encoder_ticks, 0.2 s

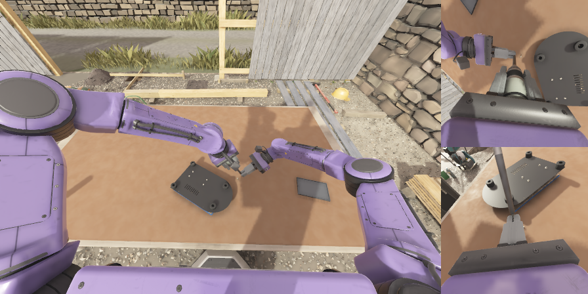R joints 79 32 61 63 6 -80 85, 503 -103 72, -35 77 -54, 91 42 0, 2. L joints 126 14 48 107 -54 -34 106, 472 -37 209, 17 -38 -91, -39 82 -41, 34. Torso joints 777. Base. Camera 127 2 728, 64 1 -77, 2 -100 0
2951,2415,2745,2765,2114,1135,3012,2,3479,2204,2591,3266,1432,1661,3256,34,777,0,0,2048

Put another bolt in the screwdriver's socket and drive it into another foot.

2951,2416,2746,2766,2116,1134,3012,0,3468,2181,2609,3226,1477,1606,3251,10,777,0,0,2048
